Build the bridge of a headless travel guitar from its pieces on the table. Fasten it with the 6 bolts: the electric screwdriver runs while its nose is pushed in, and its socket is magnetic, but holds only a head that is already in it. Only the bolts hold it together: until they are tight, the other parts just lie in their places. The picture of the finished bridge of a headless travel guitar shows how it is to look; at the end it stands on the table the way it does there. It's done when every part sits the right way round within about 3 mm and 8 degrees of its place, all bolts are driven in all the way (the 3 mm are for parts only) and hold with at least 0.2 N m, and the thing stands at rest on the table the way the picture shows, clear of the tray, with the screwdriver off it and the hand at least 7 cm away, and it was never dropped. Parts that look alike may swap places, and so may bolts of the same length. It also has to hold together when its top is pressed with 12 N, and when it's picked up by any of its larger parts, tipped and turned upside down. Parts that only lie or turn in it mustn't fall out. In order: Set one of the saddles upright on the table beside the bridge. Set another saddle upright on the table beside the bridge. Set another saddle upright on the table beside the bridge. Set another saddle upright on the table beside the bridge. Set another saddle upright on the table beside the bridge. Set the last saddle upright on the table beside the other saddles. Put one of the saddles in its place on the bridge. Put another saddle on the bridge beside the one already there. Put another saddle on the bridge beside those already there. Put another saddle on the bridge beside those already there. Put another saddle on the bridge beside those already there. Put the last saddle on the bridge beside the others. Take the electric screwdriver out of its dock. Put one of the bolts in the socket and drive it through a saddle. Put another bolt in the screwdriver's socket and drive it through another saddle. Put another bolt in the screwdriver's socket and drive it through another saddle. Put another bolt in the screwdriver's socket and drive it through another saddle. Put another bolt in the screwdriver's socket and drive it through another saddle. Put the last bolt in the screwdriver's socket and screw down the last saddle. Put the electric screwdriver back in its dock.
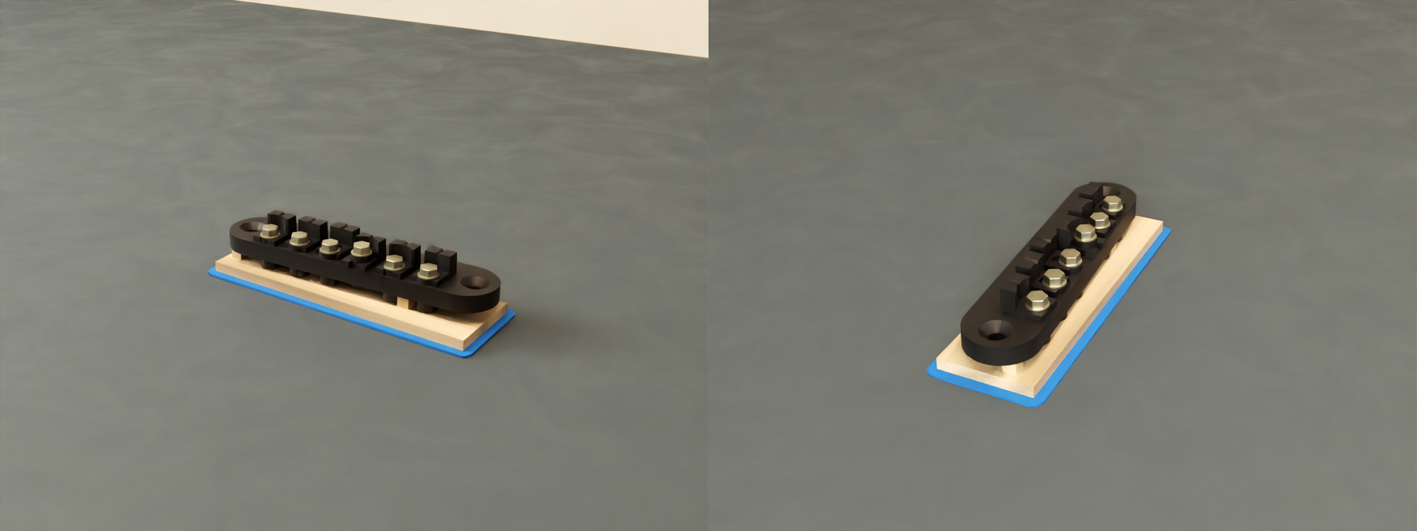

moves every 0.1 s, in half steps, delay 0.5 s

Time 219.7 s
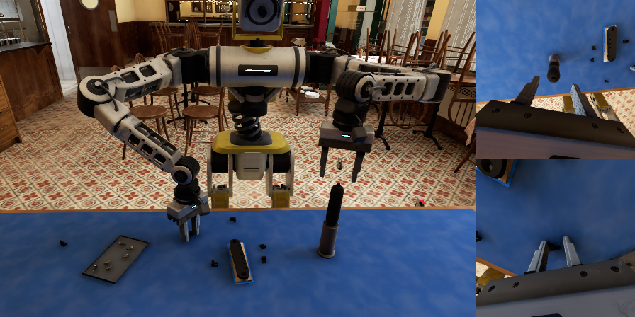C526 R464646417500600500438501422030e408549433 L558588404500600500405500530062e619539442

R500500500500500500494
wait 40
R499496498
R499492498
R502482495500496500500
R505474491499488498500
R513470476495474494500
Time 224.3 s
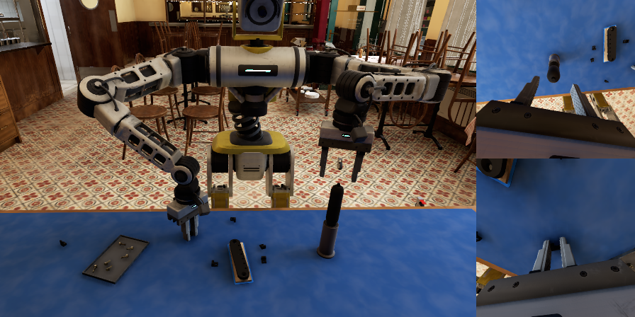C526 R464646417500600500438500422019e408549433 L558588404500600500405500530062e619539442

R524472461493458490500
R532480446492448482500
R538486439492442473500
R538492439492446468500
R537494441492454464500
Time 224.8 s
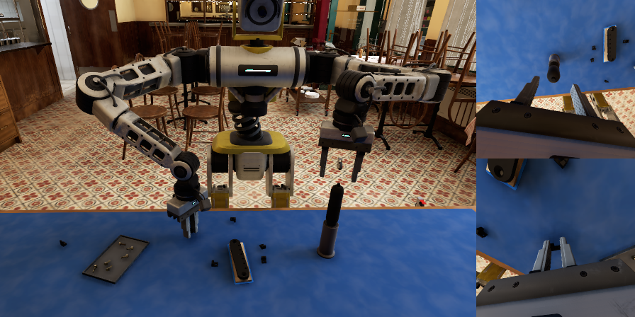C526 R465642415502600500443501418019e407547433 L558588404500600500405500530062e619539442

R535498447495462460500
R530500451499468459500
R527500454501474458500
R526500455501478455500
R526504455504482452500
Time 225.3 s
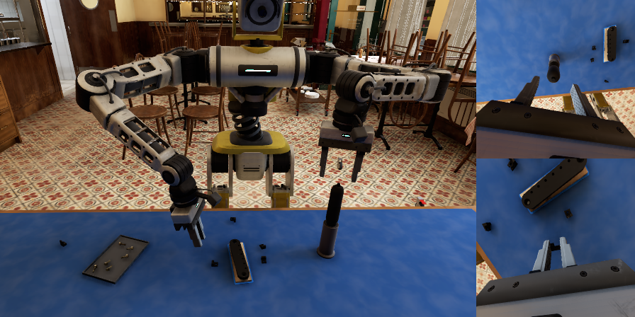C526 R474638400525597498487501401018e408545432 L558588404500600500405500530062e619539442

R526508457505486449500
R524510461505490454500
R518512467505492463500
R512516477504496474500
R504520489502498486500
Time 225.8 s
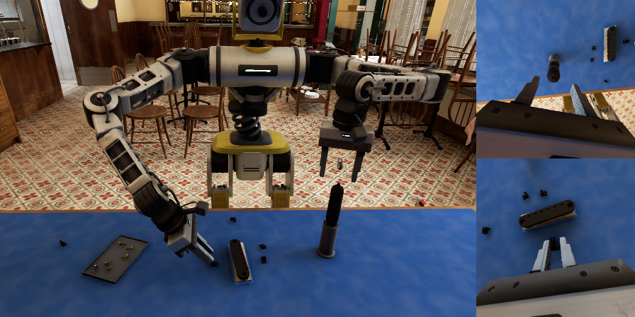C526 R482638387560580509513501401018e410558434 L558588404500600500405500530062e619539442

R500518496
R499512498
hold
hold
R500502500
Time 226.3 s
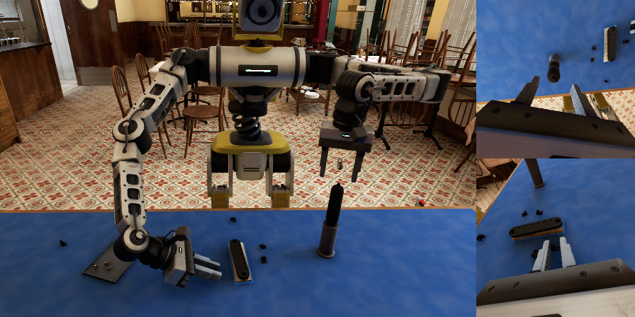C526 R487641379582554517521500402018e428574431 L558588404500600500405500530062e619539442

hold
hold
hold
hold
hold
hold
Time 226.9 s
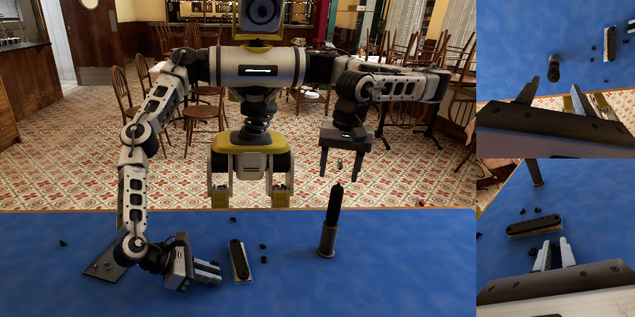C526 R487643378583553518521500402018e433577430 L558588404500600500405500530062e619539442

hold
R498502501
R498506501
R498508501
R500508500
R500506500
R500500500500500500515
R500500500500500500507
R500500500500500500494
R500500500500500500494
hold
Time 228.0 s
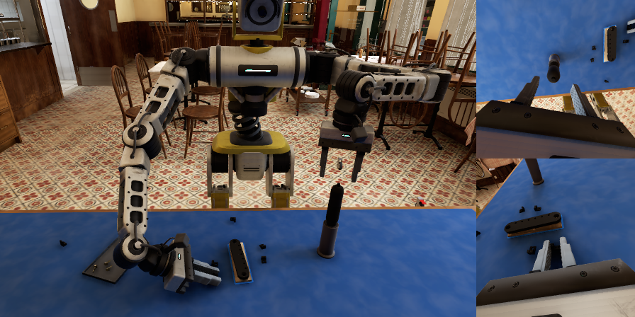C526 R487644379583553518521500402018e434577430 L558588404500600500405500530062e619539442

hold
hold
R500490500
R500478500500500500520
R497474499
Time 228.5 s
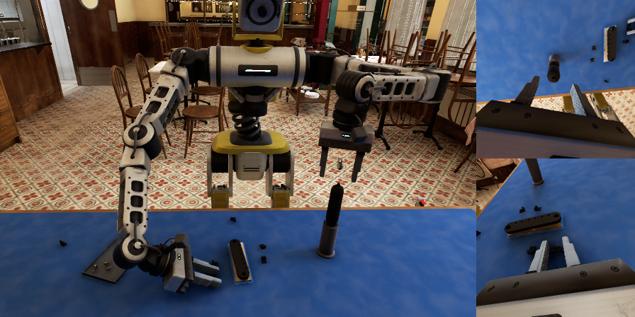C526 R487644379583553518521500402026e435577430 L558588404500600500405500530062e619539442

R500478500
R501486502
R500494500
hold
hold
hold
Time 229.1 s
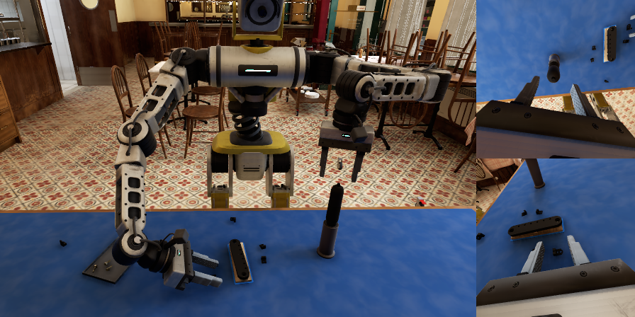C526 R487641379583553518521500402046e430575430 L558588404500600500405500530062e619539442

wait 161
R500498500500500500494
R498492501
R500484504
R501474511499502503494
R504472522500508504500
R507478539500516504496
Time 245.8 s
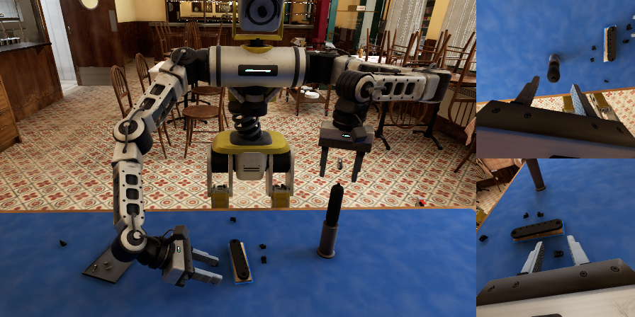C526 R487639379583553518521500402046e429575430 L558588404500600500405500530062e619539442

R509484553499522507500
R510490564500530513500
R512494569501534517500
R511496563501536517500
R510498550501536517500e473436499
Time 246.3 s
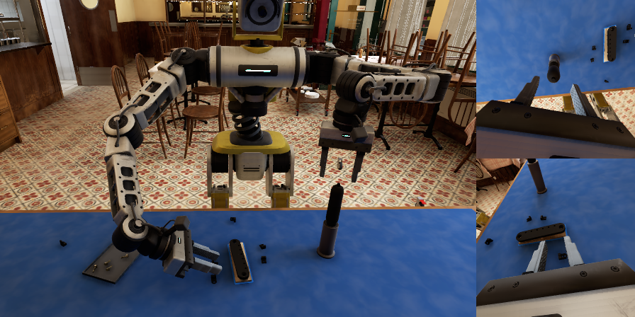C526 R487634381582555516519500402034e420571433 L558588404500600500405500530062e619539442

R507498534501528513500
R503498521501518506500
R500504513503514505500e512462477
R501504513503512507500
R507500519505512506500
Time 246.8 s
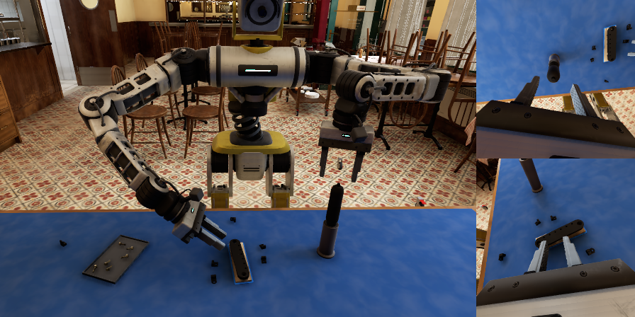C526 R489632397576565493490500400030e401562444 L558588404500600500405500530062e619539442

R505500524505516506500
R497504521505522511500
R498502519504526514500
R502502523507530515500
R505504531510538517500
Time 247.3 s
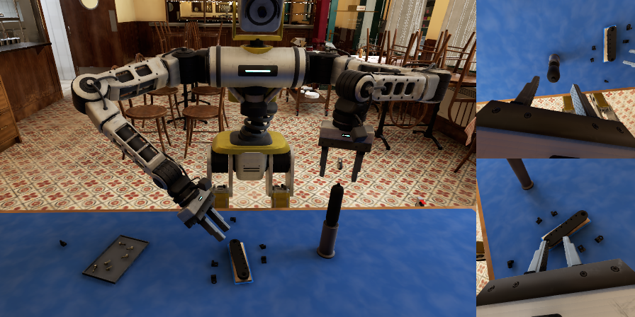C526 R490632404567571480472500404030e402548438 L558588404500600500405500530062e619539442

R506506537514546520500
R506506541519556522500
R504506542523560522500e552544470
R505508544528562522500
R505508544531564519500
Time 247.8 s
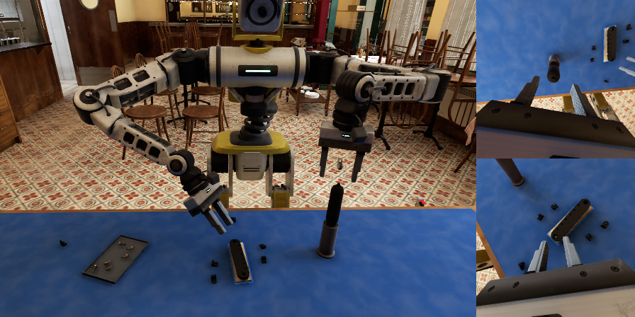C526 R491632410555579472453501412030e398559447 L558588404500600500405500530062e619540442

R505510544533564515500
R503510540534564513500
R505514540535562508500e541526492
R505516535531554506500
R503520525523540503500
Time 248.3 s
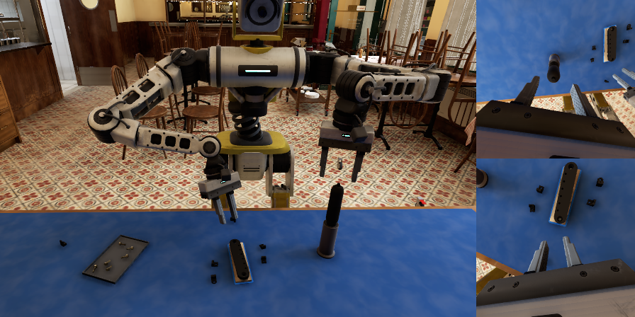C526 R492634421522593469416502446030e409572442 L558588404500600500405500530062e619539442

R500522515515524500500
R501518506506512499500
R501512502
hold
R500502500
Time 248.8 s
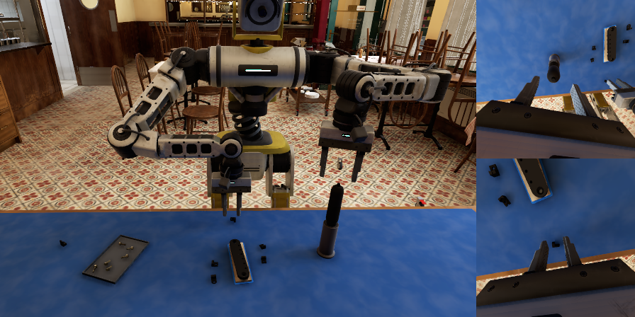C526 R494637432500600494400501501030e421581439 L558588404500600500405500530062e619539442

hold
hold
hold
hold
hold
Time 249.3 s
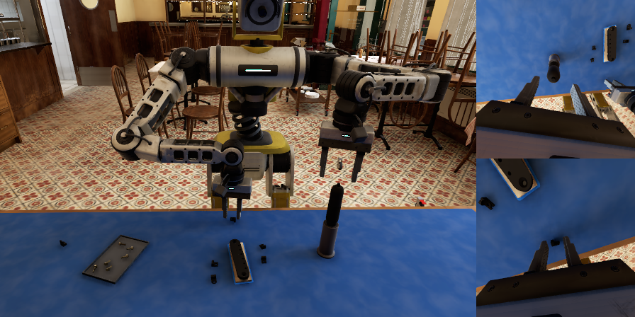C526 R494641434500600500401500513030e422583441 L558588404500600500405500530062e619539442

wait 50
R500504500500498500500
R501508502500496500500
R502514504500492500500
R502520504500490500500
R502518504500490500500
R503512501500492500500
R500506500
hold
R498502501
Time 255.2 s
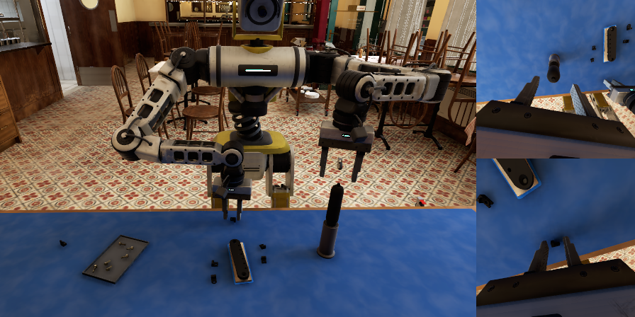C526 R494643434500600500400500509030e422583441 L558588404500600500405500530062e619539442

R500502500500500500494
R500500500
R500500500500500500494
hold
R500500500500500500494
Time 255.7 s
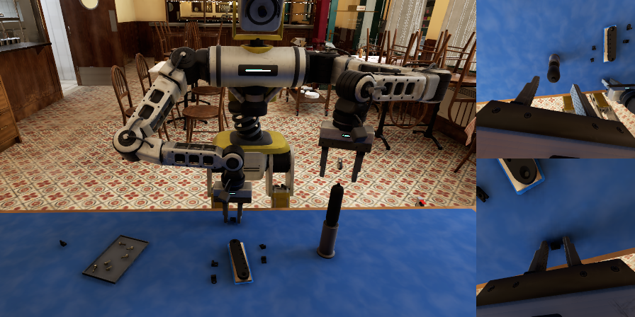C526 R494646435500600500400500504030e423584441 L558588404500600500405500530062e619539442

hold
R500500500500500500494
hold
hold
hold
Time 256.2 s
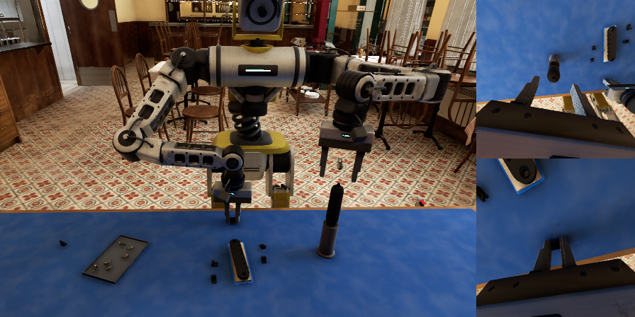C526 R494646435500600500400500504018e423584441 L558588404500600500405500530062e619539442

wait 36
R500498500
R500492500
R499484498500498500500
R498478496500492500500
R497474495500478500500
R496478486497458499500
R494484483495440498500
R492490477492426497500
R490492474491418495500
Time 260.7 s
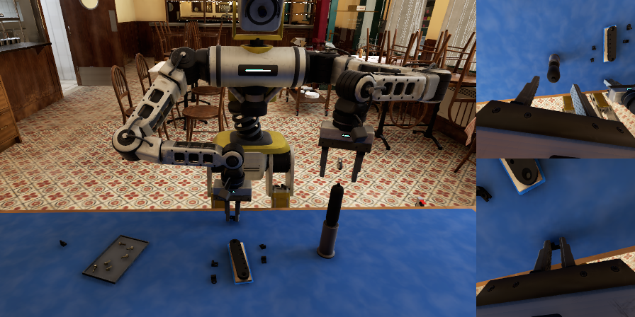C526 R494644435500600500400500502017e422584441 L558588404500600500405500530062e619539442

R489494472490416493500
R487496473489418490500
R487496471489420485500e459458506
R488498470489422481500
R488498468492426477500
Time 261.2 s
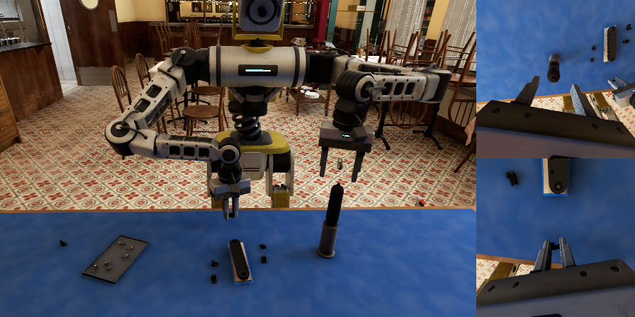C526 R493639430503600496412501453017e420577437 L558588404500600500405500530062e619539442

R487498471493432475500
R487498473496440473500
R487500473500446471500
R489500472502452471500
R490500474504458470500
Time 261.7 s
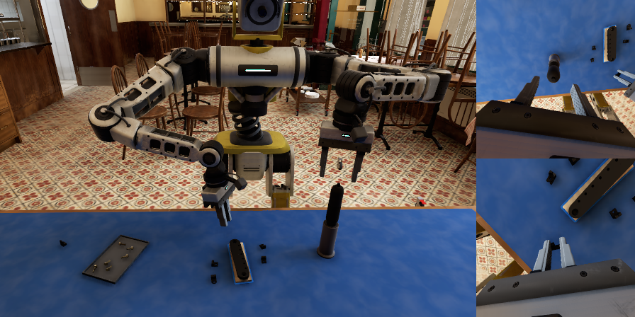C526 R490638422521598494468501405017e411567438 L558588404500600500405500530062e619539442

R488500475507460468500
R489502472510462465500
R491504471515466460500
R491504471518472459500
R491508471517478461500
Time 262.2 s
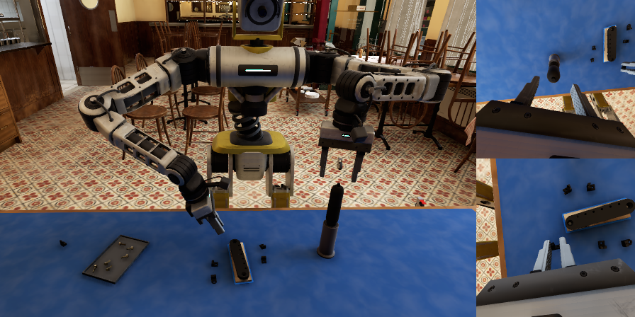C526 R486638415545589510518501402017e403562442 L558588404500600500405500530062e619539442

R494512477514484467500
R495516485510490478500
R495518494506496489500
R497514499
R500510500
